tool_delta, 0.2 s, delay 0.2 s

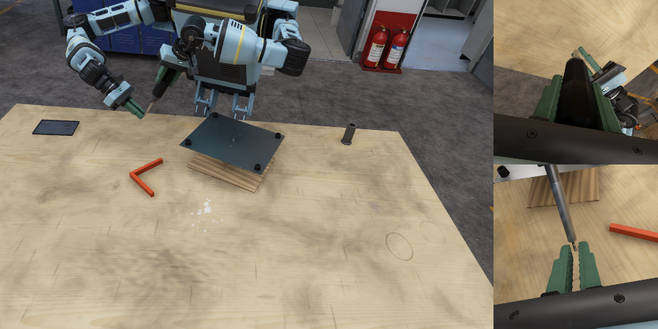R -321 696 1041, 77 61 -19, -24 0 -97, 9. L -221 540 1017, -48 87 12, -82 -40 -41, 33. Base. Camera 837, 6 65 75, 100 -10 0

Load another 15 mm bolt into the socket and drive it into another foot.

R490500475495498509501 L512500472506502506467
